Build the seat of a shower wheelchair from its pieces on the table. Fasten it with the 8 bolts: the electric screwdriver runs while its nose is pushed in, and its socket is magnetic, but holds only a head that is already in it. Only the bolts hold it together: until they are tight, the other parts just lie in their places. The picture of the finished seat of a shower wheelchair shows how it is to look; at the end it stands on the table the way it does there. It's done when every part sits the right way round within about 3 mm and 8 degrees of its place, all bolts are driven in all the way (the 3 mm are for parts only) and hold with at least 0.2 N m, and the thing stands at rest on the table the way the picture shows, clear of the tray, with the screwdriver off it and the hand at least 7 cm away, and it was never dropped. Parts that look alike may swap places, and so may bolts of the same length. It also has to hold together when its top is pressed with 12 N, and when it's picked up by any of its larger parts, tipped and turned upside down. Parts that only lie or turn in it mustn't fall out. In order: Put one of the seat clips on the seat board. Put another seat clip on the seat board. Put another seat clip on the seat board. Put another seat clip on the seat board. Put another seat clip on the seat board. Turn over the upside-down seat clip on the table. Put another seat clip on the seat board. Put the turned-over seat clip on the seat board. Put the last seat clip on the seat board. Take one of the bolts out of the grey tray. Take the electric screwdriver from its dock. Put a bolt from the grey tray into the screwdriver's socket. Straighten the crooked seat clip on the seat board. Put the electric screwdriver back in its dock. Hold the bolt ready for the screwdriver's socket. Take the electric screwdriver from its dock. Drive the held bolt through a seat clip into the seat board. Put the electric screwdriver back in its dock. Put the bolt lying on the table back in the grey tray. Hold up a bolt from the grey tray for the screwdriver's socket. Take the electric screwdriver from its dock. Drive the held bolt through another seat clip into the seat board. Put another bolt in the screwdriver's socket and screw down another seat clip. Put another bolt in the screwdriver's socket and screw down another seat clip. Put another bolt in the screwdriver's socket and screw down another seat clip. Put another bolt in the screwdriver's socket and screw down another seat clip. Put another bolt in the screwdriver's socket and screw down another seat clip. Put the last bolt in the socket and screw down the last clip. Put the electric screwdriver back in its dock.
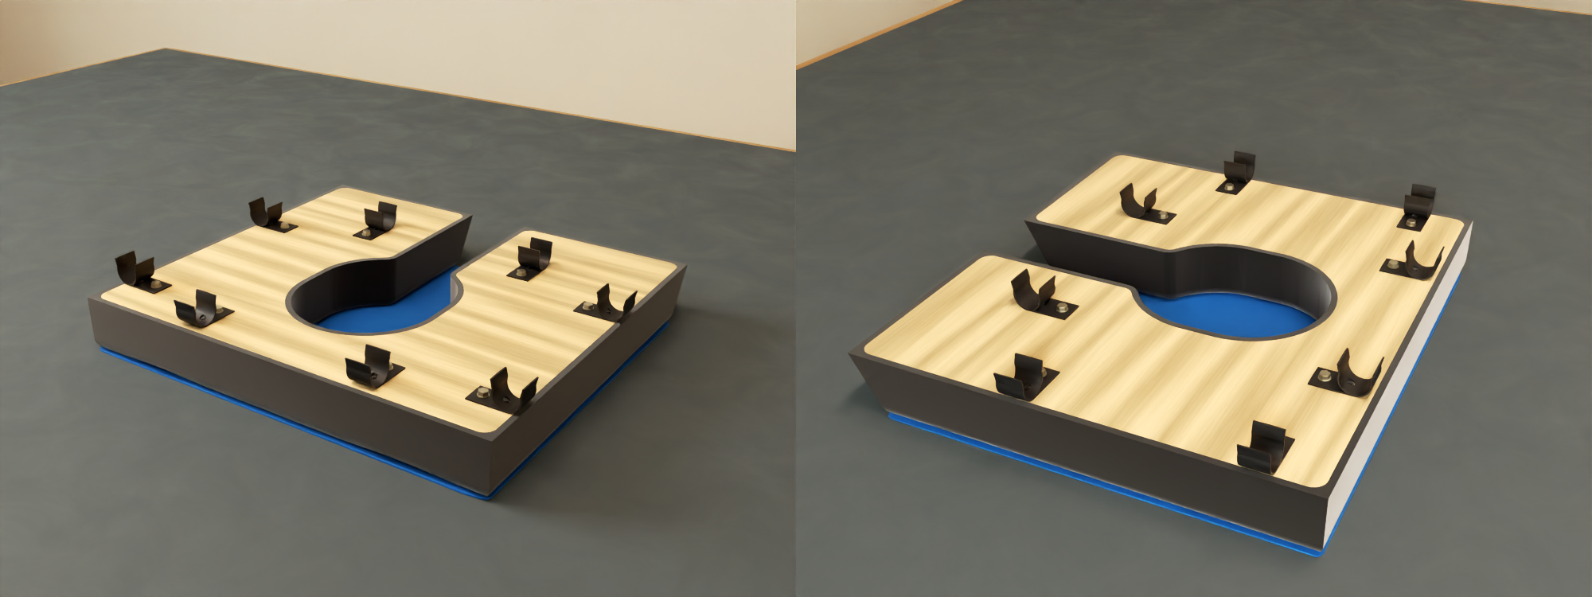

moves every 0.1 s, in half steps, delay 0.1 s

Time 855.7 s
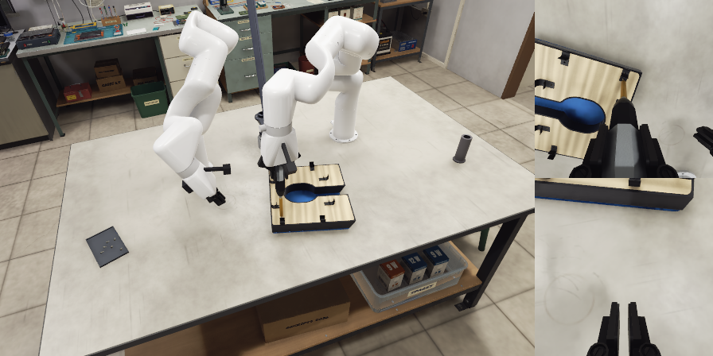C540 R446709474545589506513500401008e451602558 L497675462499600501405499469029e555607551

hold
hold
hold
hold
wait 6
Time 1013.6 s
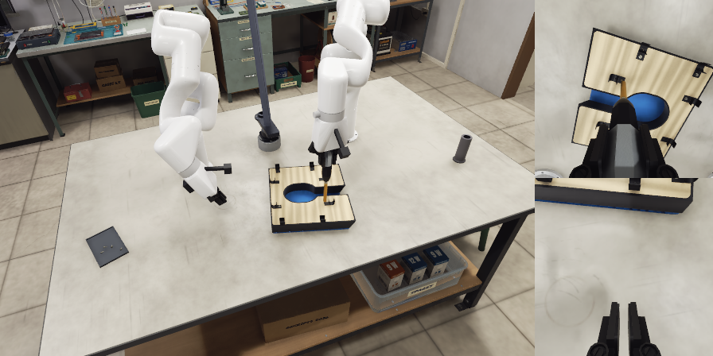C540 R446708474545589506513500401008e428593557 L534675477499600501405499469029e568593576

hold
hold
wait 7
L502498500
L506500497
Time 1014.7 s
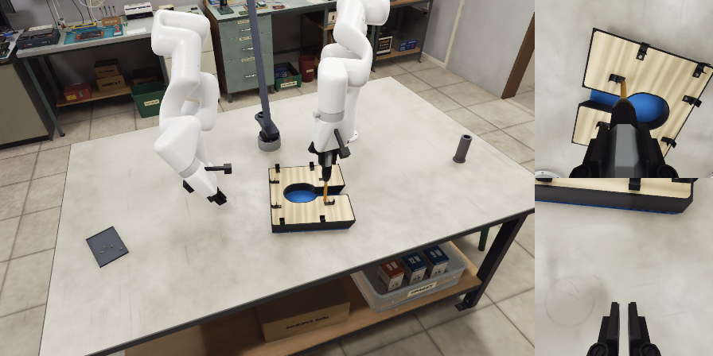C540 R446708474545589506513500401008e428593557 L534675477499600501405499469029e568593577

L509500495
L506502497502500500500
hold
hold
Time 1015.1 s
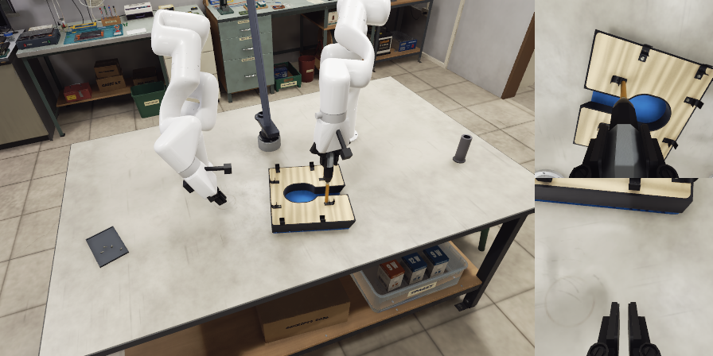C540 R446708474545589506513500401008e428593557 L535676477499600502405500469029e568593576

hold
L500500502
L500502500
L500504500
hold
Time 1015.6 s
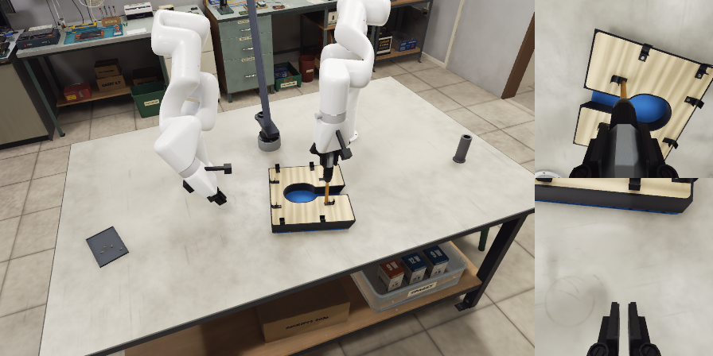C540 R446708474545589506513500401008e428593557 L535676477499600502405500469029e568593576

L502504502
hold
hold
hold
